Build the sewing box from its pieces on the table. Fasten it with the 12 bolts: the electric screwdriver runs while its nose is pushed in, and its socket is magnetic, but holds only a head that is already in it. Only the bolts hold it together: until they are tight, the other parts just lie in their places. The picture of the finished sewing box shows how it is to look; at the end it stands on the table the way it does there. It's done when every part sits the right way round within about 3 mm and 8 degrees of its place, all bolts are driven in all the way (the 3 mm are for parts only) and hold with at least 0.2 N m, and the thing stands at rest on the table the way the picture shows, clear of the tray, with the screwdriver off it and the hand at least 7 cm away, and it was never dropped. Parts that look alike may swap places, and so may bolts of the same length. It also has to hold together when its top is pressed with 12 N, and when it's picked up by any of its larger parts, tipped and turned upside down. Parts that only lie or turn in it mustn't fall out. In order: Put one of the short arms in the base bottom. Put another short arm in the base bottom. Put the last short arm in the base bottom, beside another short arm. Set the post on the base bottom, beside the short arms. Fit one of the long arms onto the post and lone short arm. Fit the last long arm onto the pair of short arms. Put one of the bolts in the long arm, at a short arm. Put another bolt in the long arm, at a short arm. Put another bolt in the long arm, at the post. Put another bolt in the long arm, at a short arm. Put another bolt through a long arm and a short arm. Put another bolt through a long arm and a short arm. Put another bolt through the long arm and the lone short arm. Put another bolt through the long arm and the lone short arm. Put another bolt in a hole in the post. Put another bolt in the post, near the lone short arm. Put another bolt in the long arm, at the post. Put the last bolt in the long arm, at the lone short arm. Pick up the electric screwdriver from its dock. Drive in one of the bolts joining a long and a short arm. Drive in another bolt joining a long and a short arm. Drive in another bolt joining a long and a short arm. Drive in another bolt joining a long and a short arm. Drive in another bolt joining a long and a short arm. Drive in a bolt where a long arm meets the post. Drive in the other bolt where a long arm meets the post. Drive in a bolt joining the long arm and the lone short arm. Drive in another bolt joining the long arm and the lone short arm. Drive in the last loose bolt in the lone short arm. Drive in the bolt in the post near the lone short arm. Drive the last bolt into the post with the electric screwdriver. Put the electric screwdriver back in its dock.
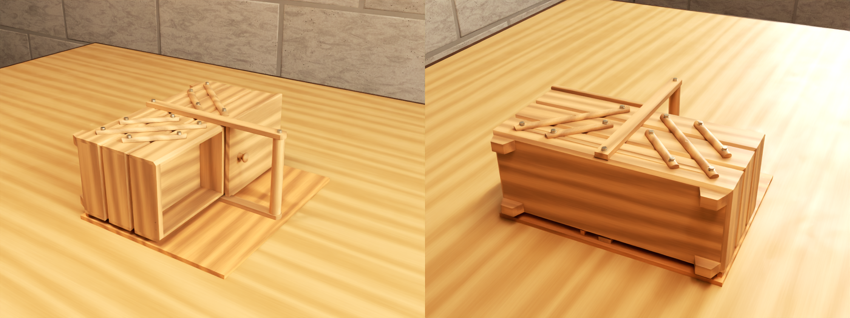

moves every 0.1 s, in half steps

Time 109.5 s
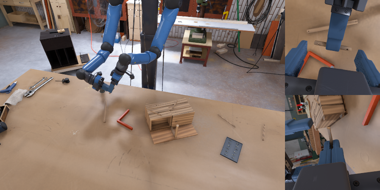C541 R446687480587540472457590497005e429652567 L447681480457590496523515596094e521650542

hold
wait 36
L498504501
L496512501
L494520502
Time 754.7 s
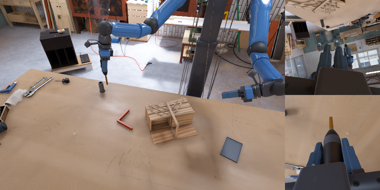C541 R443635464482598494532500405036e512593520 L604646419416547528451460422010e665615482

hold
hold
hold
hold
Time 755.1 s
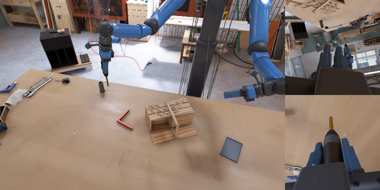C541 R443635463483598493533499406036e512593520 L604646420416547527452460422010e666615482

hold
hold
hold
R501496502
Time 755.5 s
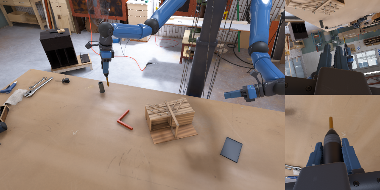C541 R444635463482598493533500406036e512593519 L605646420416547527452460422010e666615482

hold
hold
hold
hold
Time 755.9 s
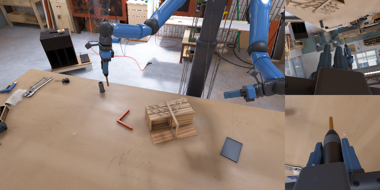C541 R443635463483598493533499406036e512594520 L605646420416547527452460422010e666615482

hold
hold
hold
hold
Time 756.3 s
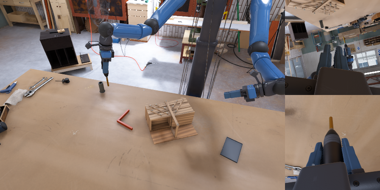C541 R444635463483598493533500406036e512594519 L605646420416547527452460422010e666615482

hold
hold
hold
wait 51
R508500499
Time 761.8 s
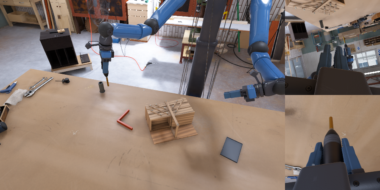C541 R444635463483598493533500406036e512594519 L605646420416547527452460422010e666615482

R520506496
R540514493
R559524487
R577530482
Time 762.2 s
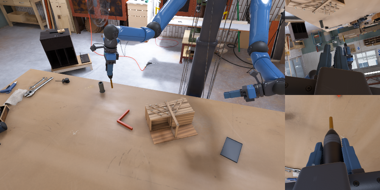C541 R452639461482598493533499406036e518600520 L605646420416547527452460422010e666615482

R585534481
R588538482
R589538481
R587538480
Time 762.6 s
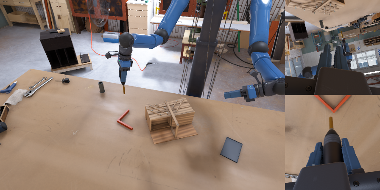C541 R471647457482598493533500406036e530611521 L605646420416547527452460422010e666615482

R582538480
R582538478
R584536479
R585536481
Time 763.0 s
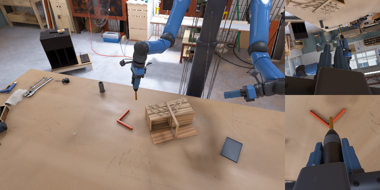C541 R489656452482598493533500406036e540618522 L605646420416547527452460422010e666615482

R584536479
R581534481
R575532483
R563528485
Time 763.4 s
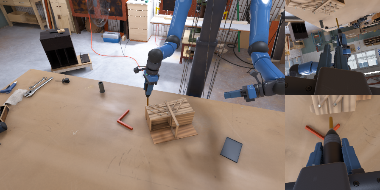C541 R507664448482598493533500406036e549622523 L605646420416547527452460422010e666615482

R546520490
R526510494
R510504498
hold
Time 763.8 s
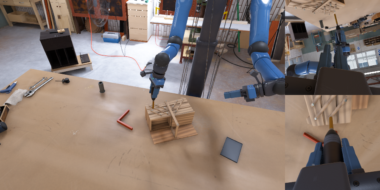C541 R514668446482598493533500406036e552623524 L605646420416547527452460422010e666615482

hold
hold
hold
hold
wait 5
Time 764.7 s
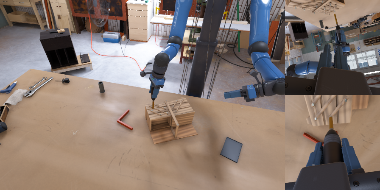C541 R514668446482598493533500406036e552623524 L605646420416547527452460422010e666615482

hold
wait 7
R504500499501500504500
R506504498503500507500
R505508496503500507500
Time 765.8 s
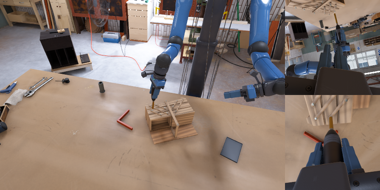C541 R514669446479598495533502406036e553623523 L605646420416547527452460422010e666615482

R505508496502500510500
R503510497
R502510499501500502500
R500506500
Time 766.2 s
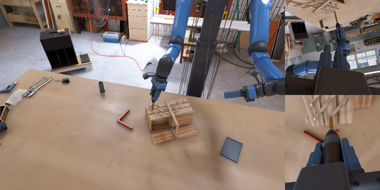C541 R515672445475597496533504406036e554623523 L605646420416547527452460422010e666615482

R500502500
hold
R501500502
R499502503
